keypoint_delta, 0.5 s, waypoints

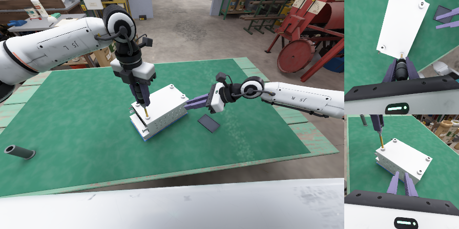R 79 421 360, -69 67 28, 37 0 93, 20. L -119 351 321, 0 100 0, 92 0 -39, 30. Base. Camera 600, 0 81 58, 100 0 0

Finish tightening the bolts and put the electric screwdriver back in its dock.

R500500500 L500507499472500512526499489 B500500500
